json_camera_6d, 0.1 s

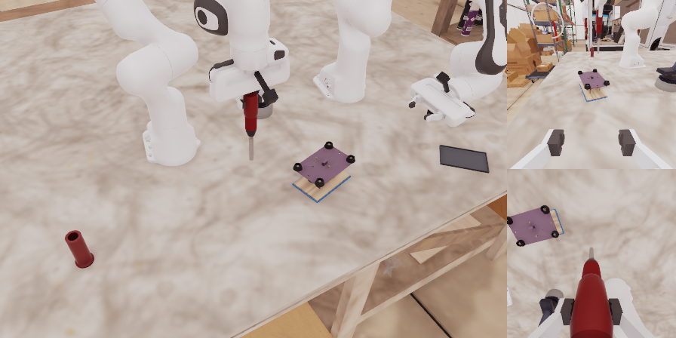R -7 -169 1038, 1 72 70, -87 34 -34, 37. L 514 -180 1291, -90 41 -17, -41 -63 65, 60. Camera 1705, 0 -72 -70
{"right": {"position": [-0.007, -0.169, 1.038], "rotation": [0.484, 0.607, -0.630, -0.875, 0.343, -0.342], "gripper": 0.037}, "left": {"position": [0.514, -0.180, 1.291], "rotation": [-0.163, -0.654, -0.739, -0.414, -0.634, 0.653], "gripper": 0.060}}

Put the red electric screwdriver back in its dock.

{"right": {"position": [-0.053, -0.155, 1.018], "rotation": [0.481, 0.608, -0.631, -0.877, 0.336, -0.345], "gripper": 0.027}, "left": {"position": [0.513, -0.180, 1.291], "rotation": [-0.163, -0.654, -0.739, -0.413, -0.635, 0.653], "gripper": 0.060}}
